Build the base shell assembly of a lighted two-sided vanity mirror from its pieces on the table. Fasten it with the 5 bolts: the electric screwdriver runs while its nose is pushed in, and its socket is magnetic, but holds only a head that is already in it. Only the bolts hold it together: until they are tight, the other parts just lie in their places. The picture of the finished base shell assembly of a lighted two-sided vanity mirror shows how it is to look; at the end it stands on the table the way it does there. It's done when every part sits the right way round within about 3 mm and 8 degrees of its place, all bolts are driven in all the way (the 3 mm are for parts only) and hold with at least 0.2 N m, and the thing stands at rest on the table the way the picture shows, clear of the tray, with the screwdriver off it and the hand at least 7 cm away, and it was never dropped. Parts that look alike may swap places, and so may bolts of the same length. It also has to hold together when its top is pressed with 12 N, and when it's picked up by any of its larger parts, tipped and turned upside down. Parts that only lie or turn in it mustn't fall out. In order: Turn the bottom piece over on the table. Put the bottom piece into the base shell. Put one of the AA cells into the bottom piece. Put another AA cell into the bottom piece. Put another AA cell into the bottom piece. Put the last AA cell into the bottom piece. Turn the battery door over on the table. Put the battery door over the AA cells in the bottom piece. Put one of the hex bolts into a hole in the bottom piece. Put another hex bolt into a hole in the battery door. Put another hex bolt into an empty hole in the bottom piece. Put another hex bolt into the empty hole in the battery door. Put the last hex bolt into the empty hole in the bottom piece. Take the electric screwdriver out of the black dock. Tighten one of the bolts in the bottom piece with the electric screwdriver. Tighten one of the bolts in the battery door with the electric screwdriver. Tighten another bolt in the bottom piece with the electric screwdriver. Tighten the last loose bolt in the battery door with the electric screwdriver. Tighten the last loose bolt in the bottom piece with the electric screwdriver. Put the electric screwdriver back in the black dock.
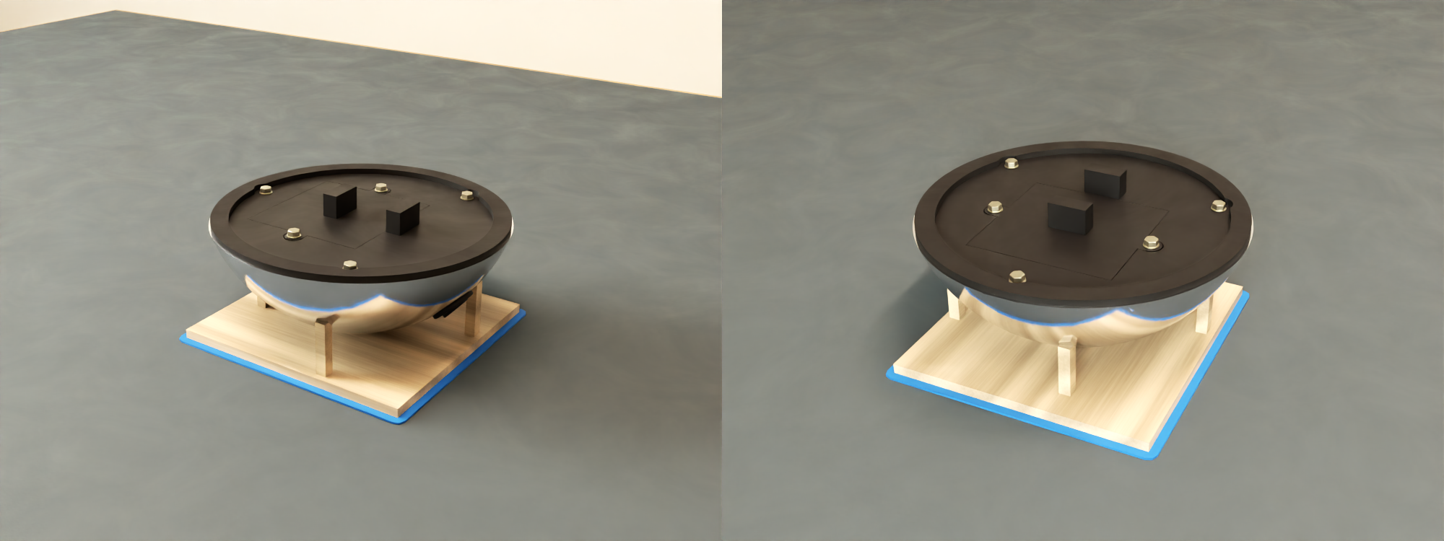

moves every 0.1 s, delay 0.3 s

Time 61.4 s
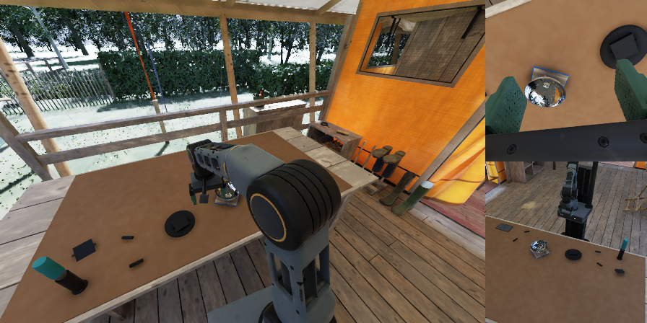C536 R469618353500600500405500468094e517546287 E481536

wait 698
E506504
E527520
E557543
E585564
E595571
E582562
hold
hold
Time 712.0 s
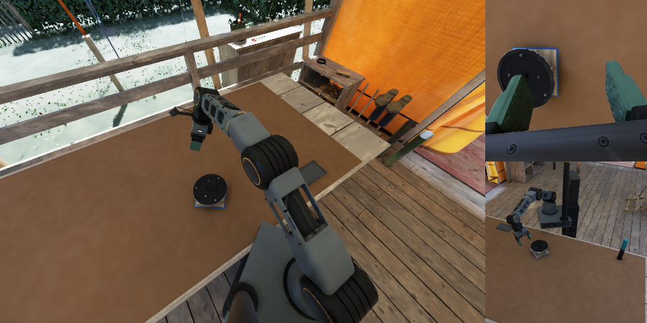C556 R449629363464593488494511599076e513575298 E525556

R498498502
hold
hold
hold
hold
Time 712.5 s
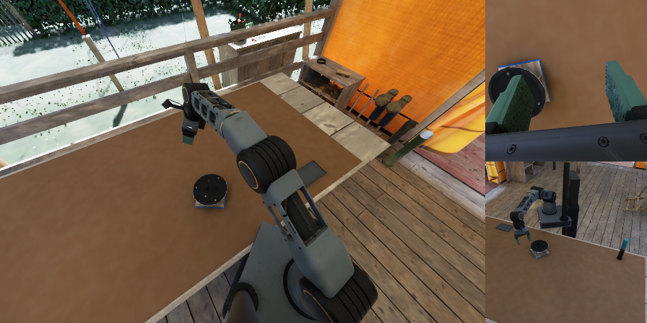C556 R446625366465594502507501600076e512573296 E525556

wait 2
R499499499 B495500506
R493499495500498500500 B485500516
R482499487501496500500 B473499531
R474500480501495499500 B462498544
R471500477500495499500 B453498555
R474500479500495500500 B445497561
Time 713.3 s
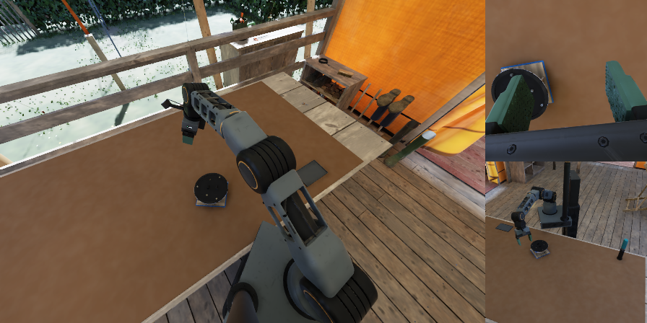C556 R445625364465594501505501600076e509574293 E525556

R478499483500495501500 B438496569
R480499484500496500500 B433495575
R485500487500497500500 B431495576
R491500492 B432495574
R499499499 B434496572
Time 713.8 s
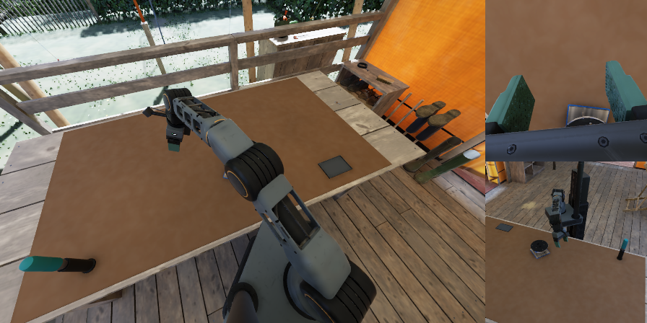C556 R432625355466594498496501600076e501577288 E525556

R503499502 B437496568
R507499505500501500500 B444497562
R512499509500502500500 B452497553
R518499514500504500500 B462498542
R523500517500505500500 B472499529
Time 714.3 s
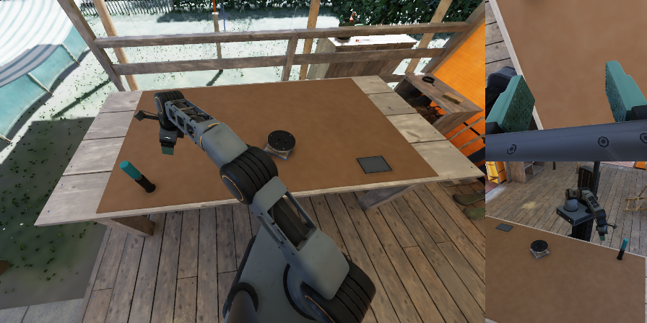C556 R429626353466594497494501600076e502577289 E525556

R527500520500505500500 B485499515
R530501523500505500500 B497499508
R522500517500504501500 B511500512
R507501505 B525500525
R489500491500498500500 B538501540
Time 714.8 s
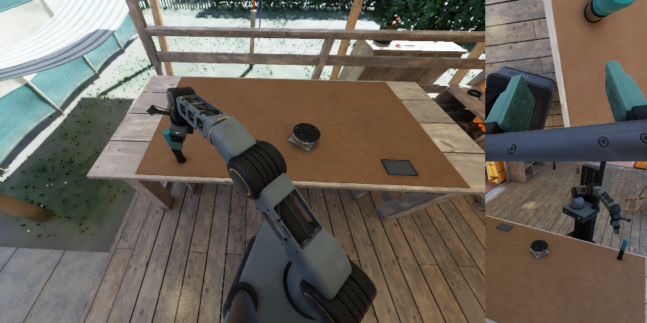C556 R440625361466594500502500600076e510574295 E525556

R478501482500495499500 B549502552
R475500479500494500500 B557503561
R479500481499495500500 B564504565
R487500488499497500500 B566504565
R493500493500498500500 B565504564
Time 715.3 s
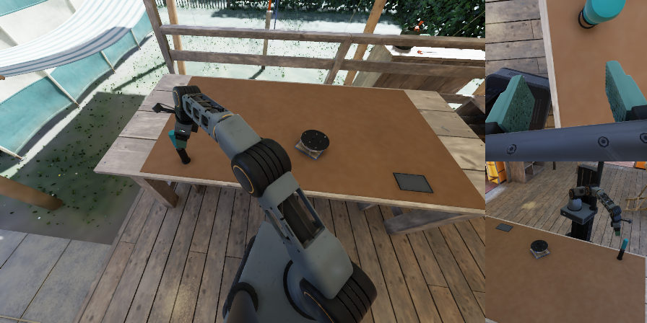C556 R438625359466594500500500600076e508574295 E525556

R499500499 B560503559
R502499502500501500500 B554503553
R509500510500503500500 B543502542
R514500514500504500500 B531501530
R521499518500505500500 B517501516
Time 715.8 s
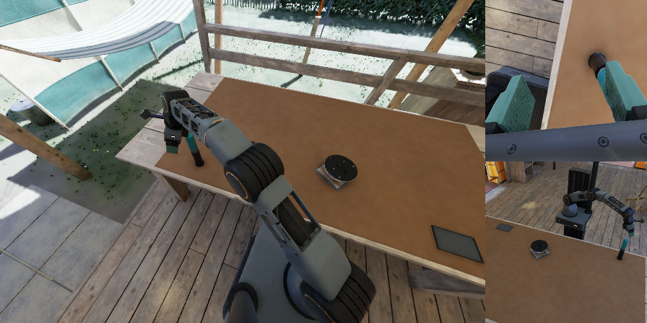C556 R433625354466594498496501600076e506575294 E525556

R526500521500505500500
R524499518500505500500
R519499514500504500500
R512500510500503500500
hold
